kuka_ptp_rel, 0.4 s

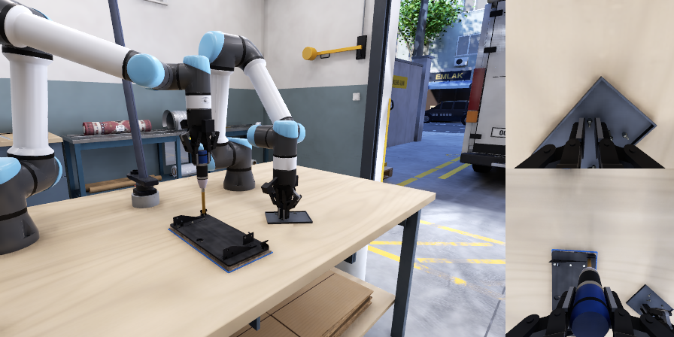R joints 50 8 101 109 89 47, 295 73 216, -1 2 -100, -4 100 2, 35. L joints 2 10 133 142 90 94, 467 273 30, 0 0 -100, -100 -3 0, 12. Camera 1067 -408 379, -72 66 -22, 67 74 0

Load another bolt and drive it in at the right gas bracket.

R: GRIP(25.5)
L: PTP_REL {A1 -0.94, A2 -0.64, A3 0.19, A4 -0.46, A5 0.00, A6 -0.94}
